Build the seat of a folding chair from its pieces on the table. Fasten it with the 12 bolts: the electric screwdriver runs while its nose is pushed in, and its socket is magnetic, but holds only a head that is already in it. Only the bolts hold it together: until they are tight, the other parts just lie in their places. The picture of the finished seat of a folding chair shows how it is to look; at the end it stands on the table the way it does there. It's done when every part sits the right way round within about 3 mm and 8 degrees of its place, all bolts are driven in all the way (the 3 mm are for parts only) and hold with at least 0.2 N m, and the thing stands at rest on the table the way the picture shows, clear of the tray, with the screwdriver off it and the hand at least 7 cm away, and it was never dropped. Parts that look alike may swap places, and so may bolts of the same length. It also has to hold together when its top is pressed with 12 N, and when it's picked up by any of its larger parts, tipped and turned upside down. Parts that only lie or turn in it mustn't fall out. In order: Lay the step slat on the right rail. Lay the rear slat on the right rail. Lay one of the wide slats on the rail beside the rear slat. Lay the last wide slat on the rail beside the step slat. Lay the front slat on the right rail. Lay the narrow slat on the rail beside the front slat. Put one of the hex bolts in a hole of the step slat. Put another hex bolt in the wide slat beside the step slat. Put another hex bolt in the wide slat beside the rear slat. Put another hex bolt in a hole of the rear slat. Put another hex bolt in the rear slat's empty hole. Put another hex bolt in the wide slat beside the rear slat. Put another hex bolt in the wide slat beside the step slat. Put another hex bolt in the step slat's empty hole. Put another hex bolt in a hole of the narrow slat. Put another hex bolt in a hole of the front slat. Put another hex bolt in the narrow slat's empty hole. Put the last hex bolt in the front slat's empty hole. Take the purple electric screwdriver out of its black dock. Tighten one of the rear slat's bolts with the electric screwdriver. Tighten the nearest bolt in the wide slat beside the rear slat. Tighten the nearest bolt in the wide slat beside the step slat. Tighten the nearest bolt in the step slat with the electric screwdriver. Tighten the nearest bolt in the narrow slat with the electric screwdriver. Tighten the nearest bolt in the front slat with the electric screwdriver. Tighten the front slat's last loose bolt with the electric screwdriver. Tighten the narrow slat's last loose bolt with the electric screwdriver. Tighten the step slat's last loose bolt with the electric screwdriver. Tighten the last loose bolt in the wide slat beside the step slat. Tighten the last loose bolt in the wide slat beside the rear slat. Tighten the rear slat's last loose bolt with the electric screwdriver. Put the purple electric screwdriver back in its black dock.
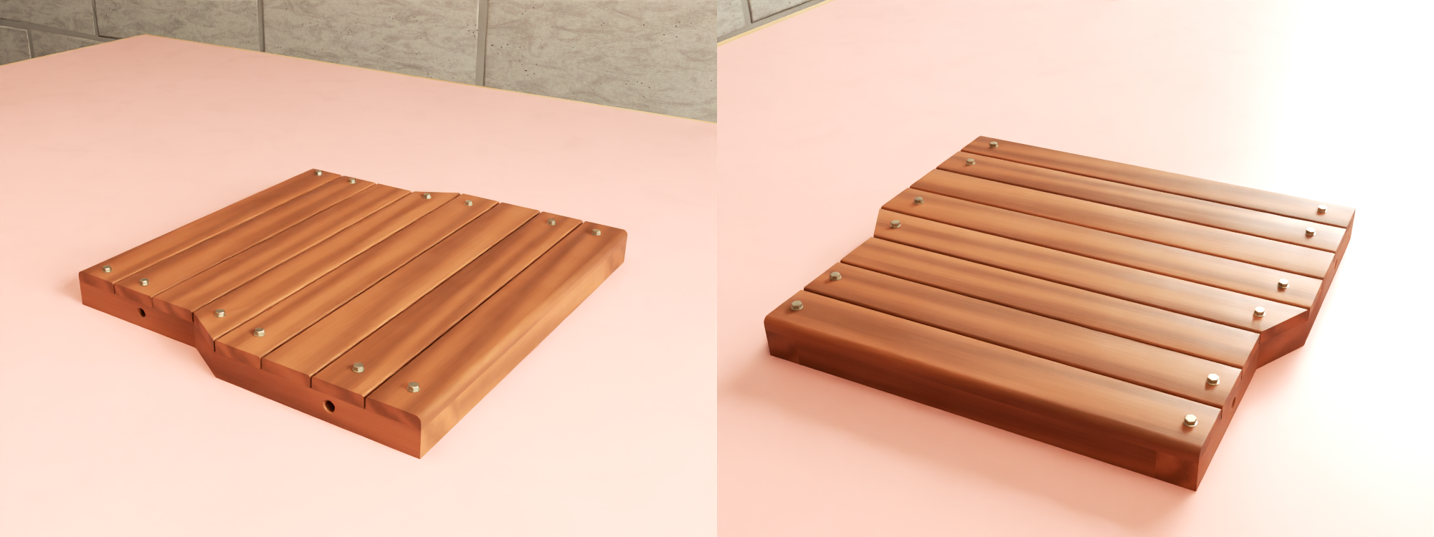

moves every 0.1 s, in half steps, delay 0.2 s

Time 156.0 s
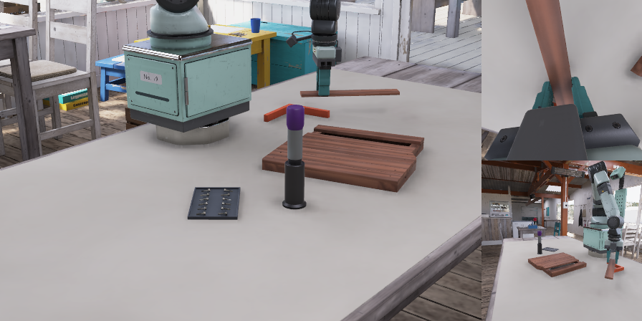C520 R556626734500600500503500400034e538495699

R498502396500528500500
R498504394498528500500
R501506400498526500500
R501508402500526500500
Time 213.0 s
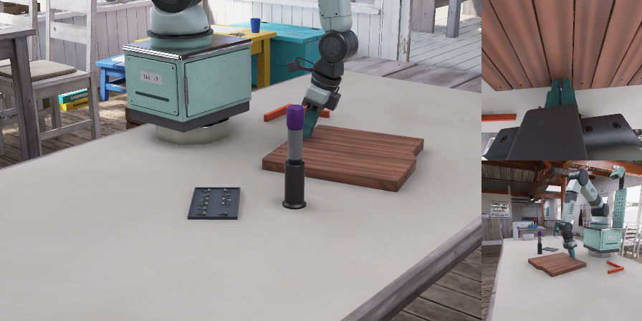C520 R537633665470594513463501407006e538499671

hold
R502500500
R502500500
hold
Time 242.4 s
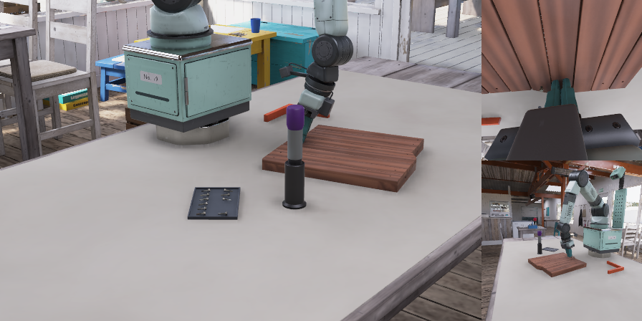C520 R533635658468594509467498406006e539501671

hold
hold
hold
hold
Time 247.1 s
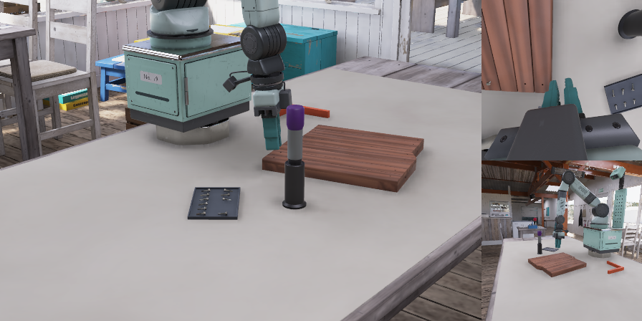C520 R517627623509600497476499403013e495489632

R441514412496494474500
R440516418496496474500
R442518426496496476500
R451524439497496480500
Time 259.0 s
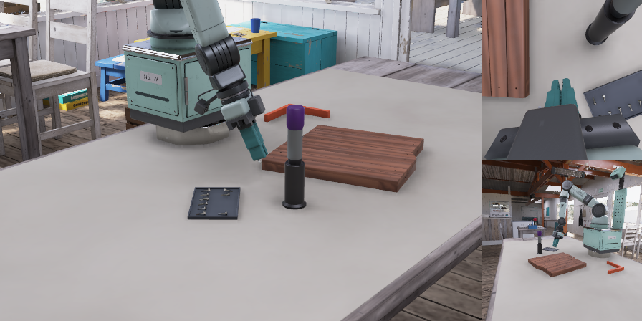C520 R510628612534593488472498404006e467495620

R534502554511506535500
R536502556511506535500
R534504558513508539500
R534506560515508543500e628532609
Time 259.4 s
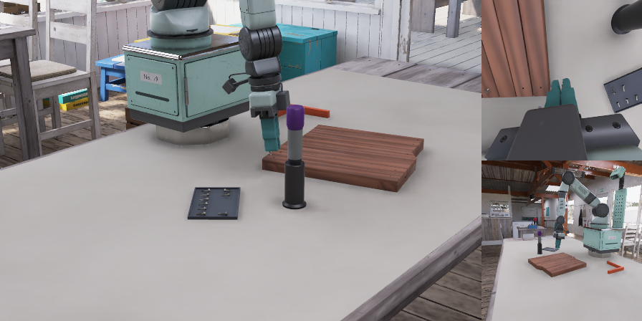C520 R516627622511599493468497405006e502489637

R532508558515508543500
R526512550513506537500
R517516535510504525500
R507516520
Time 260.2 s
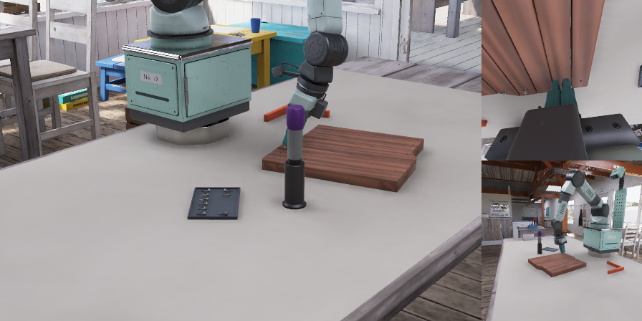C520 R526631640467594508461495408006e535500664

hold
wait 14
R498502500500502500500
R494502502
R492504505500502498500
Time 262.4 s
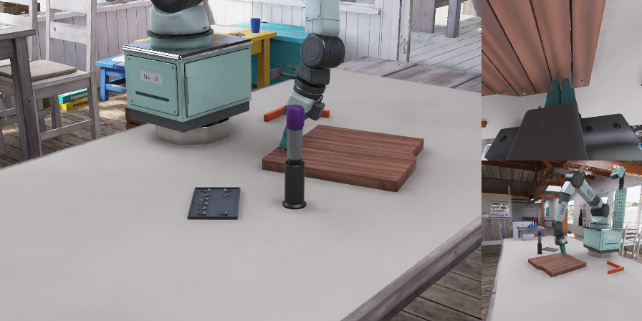C520 R525632641468594509460495408006e535500663

R496504502500502500500
R500504500
R500504500
hold
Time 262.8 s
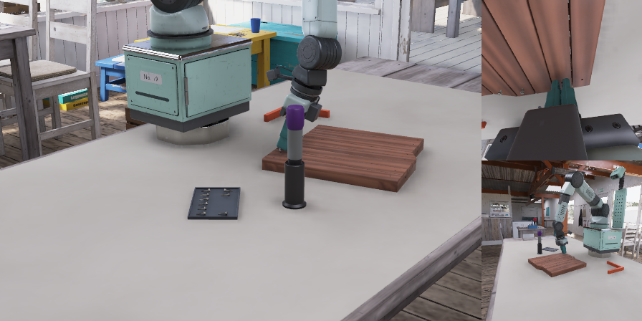C520 R523633642468594510459495409006e535501662

R500502500
R502502500
R502504500
R500500500
hold
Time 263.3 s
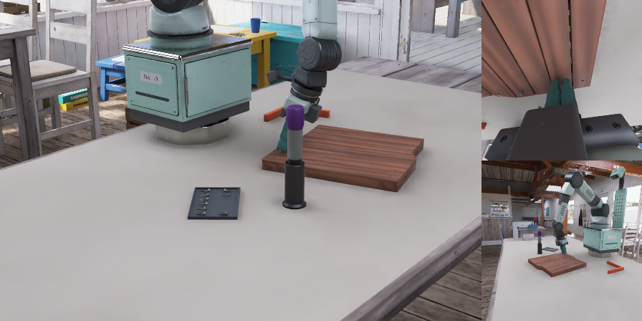C520 R523634641468594510459495409006e535501662

hold
hold
hold
hold
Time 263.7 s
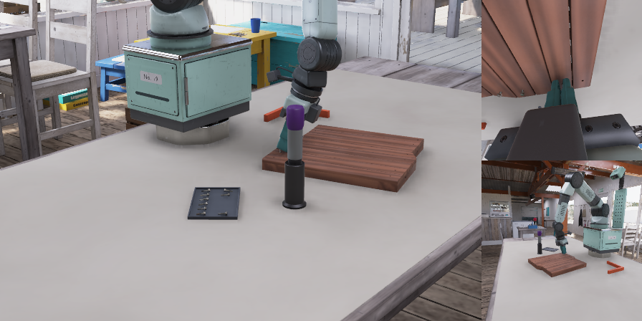C520 R523634641468594509459495409006e535501662

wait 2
R502502498
hold
R500502498
R500502498
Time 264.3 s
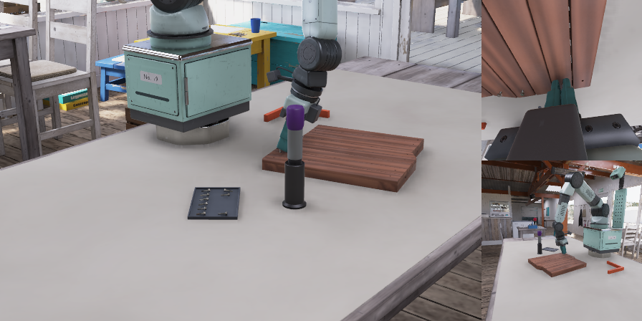C520 R524634641468594509459495409006e535501662

R500502496
R502502496
hold
R500502498
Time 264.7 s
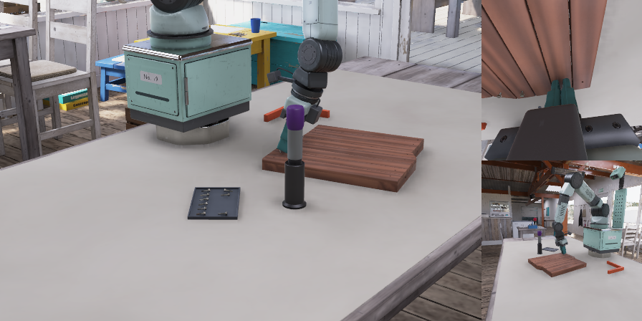C520 R524634641468594510459496409006e535502661

R500502500
hold
hold
hold
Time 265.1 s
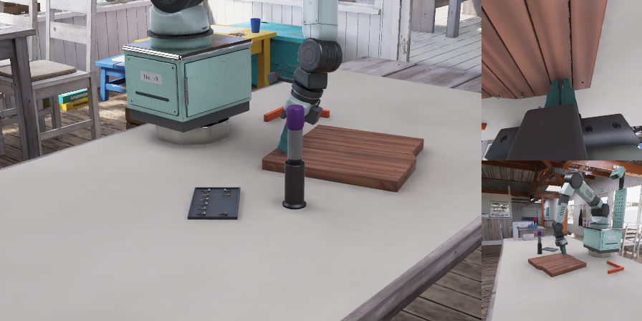C520 R524634641468594510459496409006e535502661

hold
R500502500
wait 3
R500500500500500500515e484494479
R500500500500500500507
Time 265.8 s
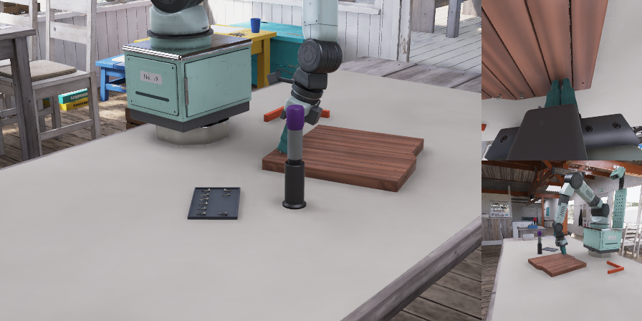C520 R524635641468594510459495409006e535502661

hold
hold
R500498500
R500492500
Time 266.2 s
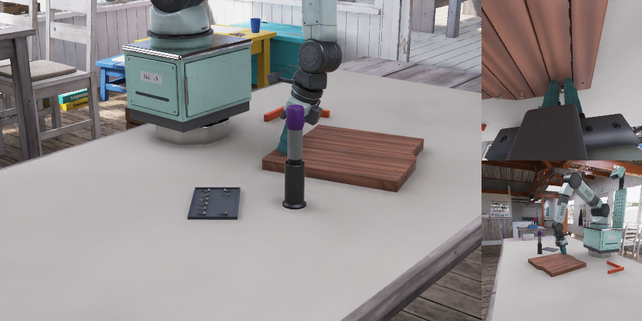C520 R524635641468594509459495409013e534501658

R500484500
R504476498
R510474495
R514478493
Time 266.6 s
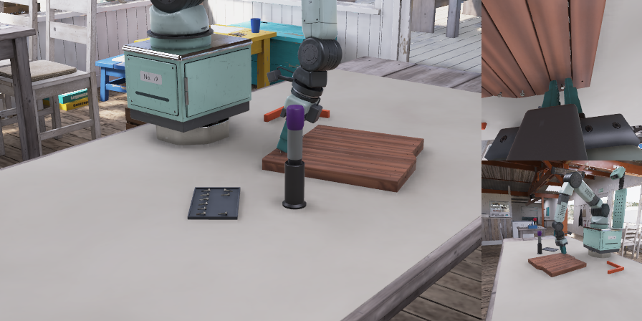C520 R524633641468594509459495409013e533500659

R512484495
hold
hold
R500500500
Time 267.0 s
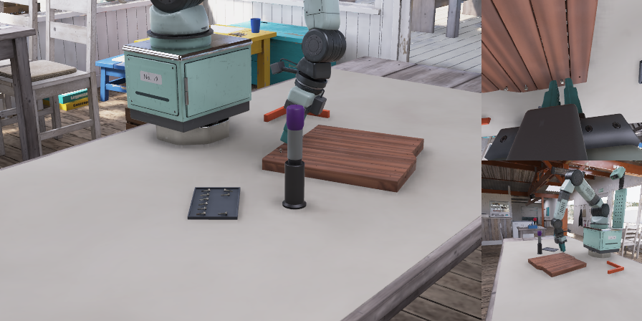C520 R526628640468594509459495409013e531497661

hold
hold
hold
hold
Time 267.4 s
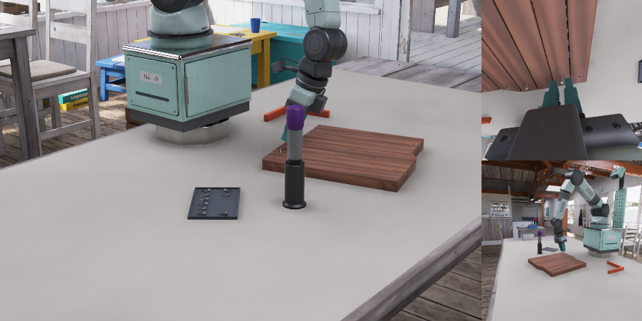C520 R526628640468594510459495409013e531497661

hold
hold
hold
hold
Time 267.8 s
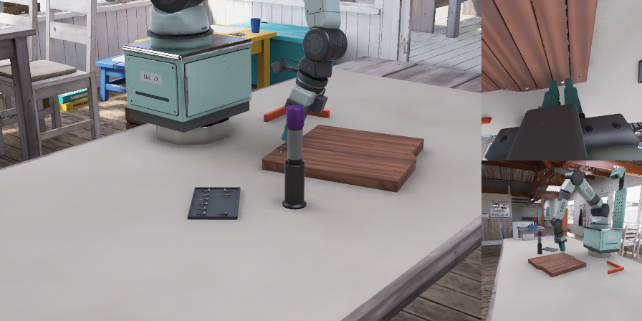C520 R526628640468594510459495409013e531497661

hold
hold
hold
hold
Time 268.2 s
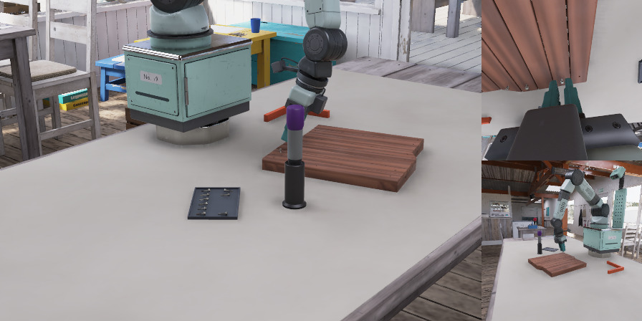C520 R526628640468594510459495409013e531497661

hold
hold
hold
hold
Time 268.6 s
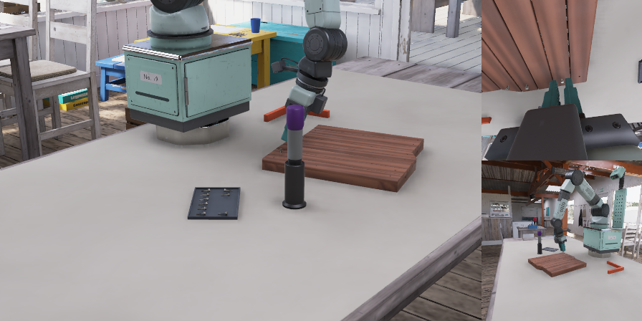C520 R526628640468594510459495409013e531497661

hold
hold
hold
hold
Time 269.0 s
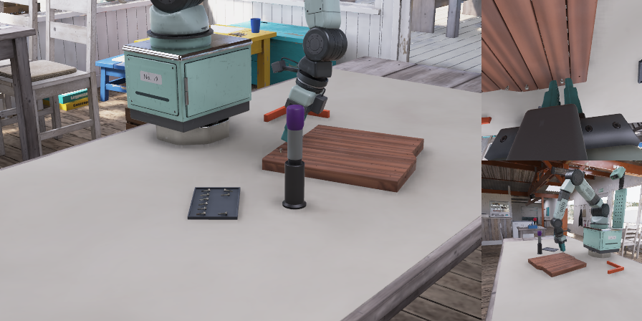C520 R526628640468594510459495409013e531497661

hold
hold
hold
hold
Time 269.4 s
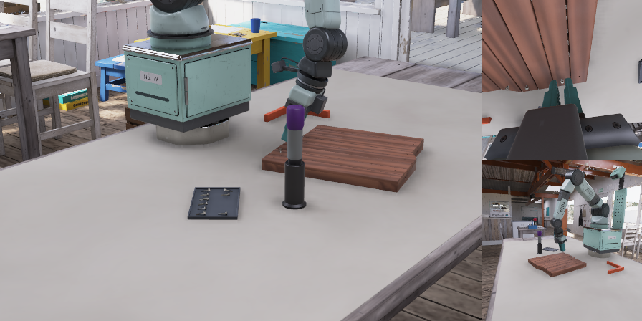C520 R526628640468594510459495409013e531497661

hold
hold
hold
hold
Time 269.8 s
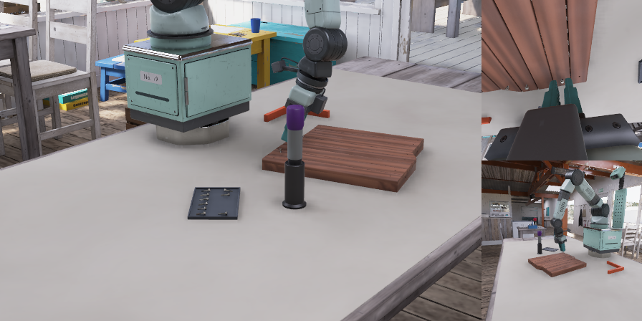C520 R526628640468594510459495409013e531497661

hold
hold
hold
hold
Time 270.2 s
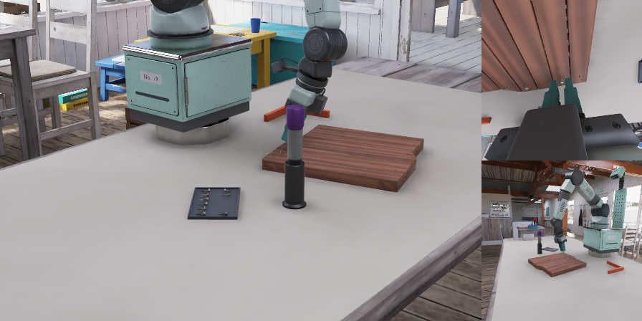C520 R526628640468594510459495409013e531497661

hold
hold
hold
hold
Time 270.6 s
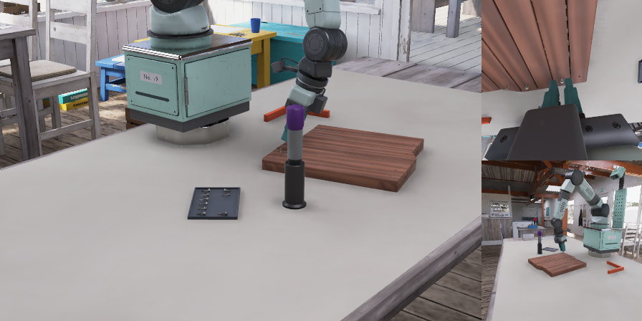C520 R526628640468594510459495409013e531497661

hold
hold
hold
hold
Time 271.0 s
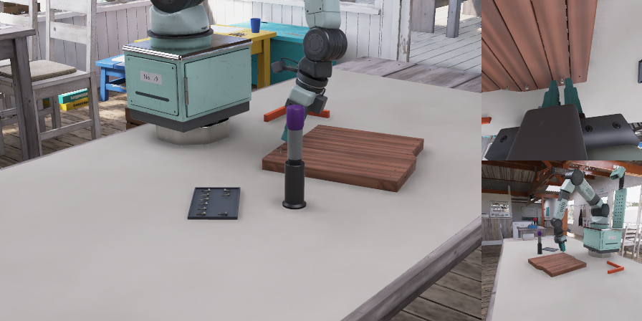C520 R526628640468594510459495409013e531497661

hold
R498498500
R492494501500502498500
R480492503500504498517
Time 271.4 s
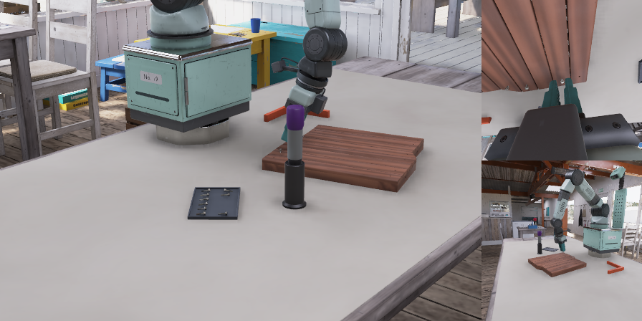C520 R526628640468594510459495409013e531497661

R461490509502510496500
R442492508502516494500
R426496499501524492500
R425502485501528490500
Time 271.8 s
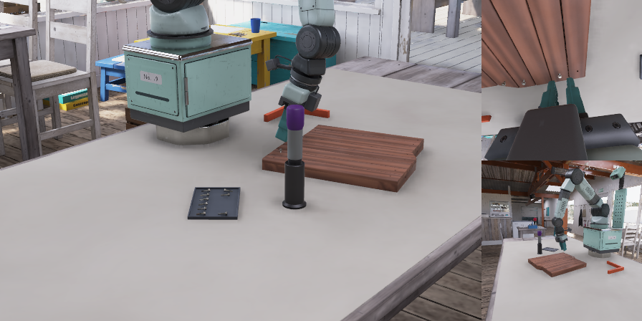C520 R522627641470595511455496411026e528494659

R435506465501530488500
R456510445501526488500
R471510430499518488500
R482510423497506488500
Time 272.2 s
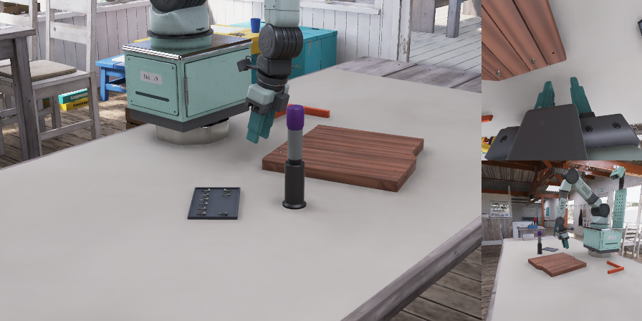C520 R507627637480597517439501421030e516490646

R493510426495492488500
R497508430495478488500
R501508438493470488500
R502508440493466490500
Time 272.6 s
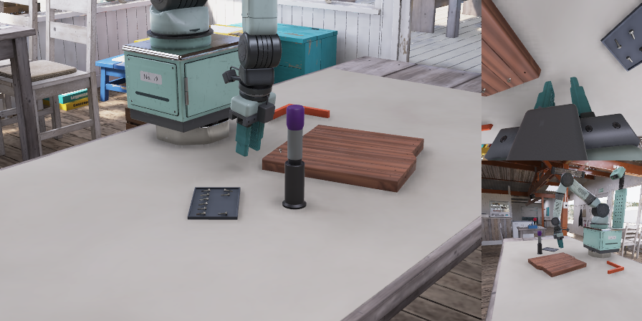C520 R503629624489598517434505425030e504493634

R504510440493464490500
R503510436493464492500
R503508432493464492500
R503508426491464493500
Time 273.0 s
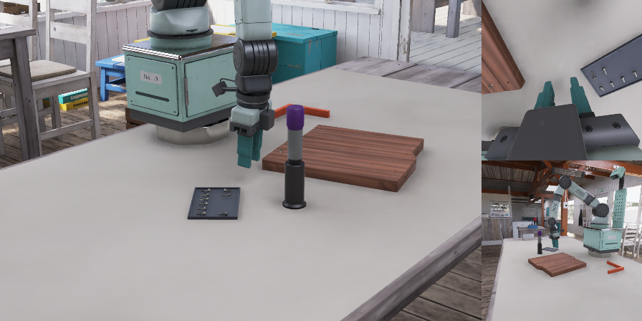C520 R503631609494599510455506411030e498495628

R500508422491464493500
R501512432492468495500
R500516442494474494500
R499520460496482496500
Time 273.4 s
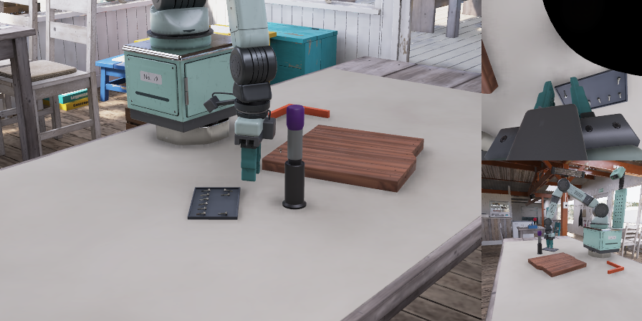C520 R504633594498600504481503402030e492500622

R496516478496490498500
R497512490
hold
hold
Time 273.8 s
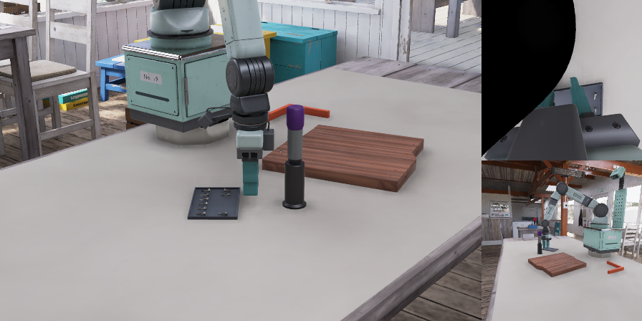C520 R504636585500600501495501400030e489505618

hold
hold
hold
hold
